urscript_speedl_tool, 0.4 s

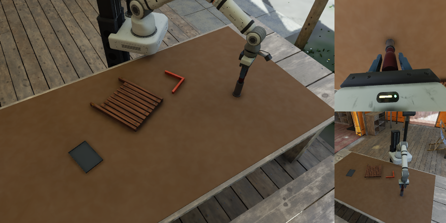R 405 921 992, -1 100 0, -54 -1 -84, 48. Base. Camera 1849, 0 78 62, 100 -1 0

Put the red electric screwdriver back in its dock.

speedl(in_tool([-0.001, 0.000, -0.148, 0.00, 0.00, 0.00]), a=5)
rq_move(138)
set_base([0.000, 0.000, 0.000])
